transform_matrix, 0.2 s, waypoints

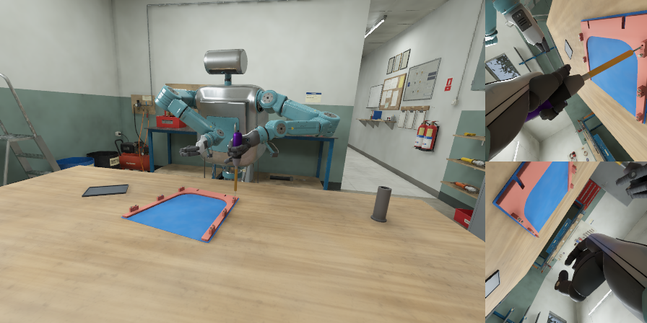R 483 -14 158, 69 -69 -19, 71 71 0, 5, tips 17 32 106, 18 62 108, 6 43 74. L 543 257 190, 93 0 -37, 2 100 5, 0, tips 65 -95 79, 21 -32 77, 5 -28 63. Base. Camera 1191 588 353, -89 -39 -24, -41 91 4
right matrix: -0.140 0.706 0.695 0.483 0.133 0.709 -0.693 -0.014 -0.981 -0.004 -0.193 0.158; gripper: 0.005; thumb: 0.017 0.032 0.106; index: 0.018 0.062 0.108; middle: 0.006 0.043 0.074
left matrix: -0.365 0.018 0.931 0.543 0.053 0.999 0.002 0.257 -0.929 0.050 -0.366 0.190; gripper: 0.000; thumb: 0.065 -0.095 0.079; index: 0.021 -0.032 0.077; middle: 0.005 -0.028 0.063
base: 0.000 0.000 0.000

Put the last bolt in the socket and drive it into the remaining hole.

right matrix: -0.140 0.706 0.694 0.483 0.134 0.708 -0.693 -0.014 -0.981 -0.004 -0.194 0.158; gripper: 0.006; middle: 0.006 0.044 0.074
left matrix: -0.370 0.018 0.929 0.543 0.053 0.999 0.002 0.256 -0.927 0.050 -0.371 0.188; thumb: 0.064 -0.095 0.080; index: 0.022 -0.032 0.069; middle: 0.005 -0.033 0.058
